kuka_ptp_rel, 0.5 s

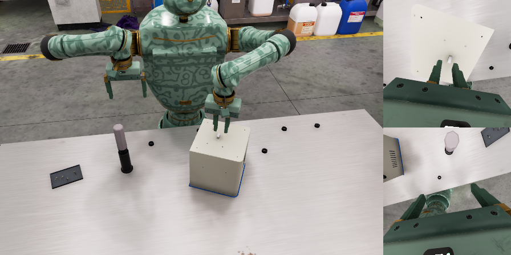R joints 126 53 -85 120 -112 129 -157, 416 -224 1049, -1 0 -100, 0 -100 0, 110. L joints 127 21 -108 82 -99 102 5, 562 98 991, 0 0 -100, -34 -94 0, 26. Torso joints 221. Base. Camera 1318 -66 1667, -75 6 -66, 8 100 0

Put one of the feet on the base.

R: PTP_REL {A1 -0.58, A2 0.05, A3 -0.21, A4 -0.05, A5 -0.19, A6 -0.45, A7 0.04}
L: PTP_REL {A1 6.05, A2 19.03, A3 -1.92, A4 20.25, A5 -1.71, A6 2.07, A7 26.11}
L: GRIP(29.6)
SET_torso({t1 2.6})
